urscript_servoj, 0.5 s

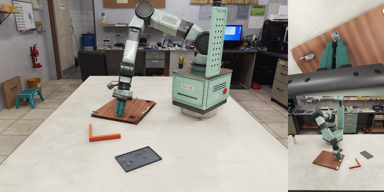R joints -24 64 36 114 -97 17 -145, 235 373 32, -6 29 -95, 98 18 0, 10. Camera -596 1012 487, 67 -66 -33, -70 -72 1
servoj([-0.4212, 1.1152, 0.6345, 1.9933, -1.6908, 0.2925, -2.5270])
rq_move(228)

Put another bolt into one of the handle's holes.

servoj([-0.3967, 1.0430, 0.6567, 2.0357, -1.5711, 0.2893, -2.6226])
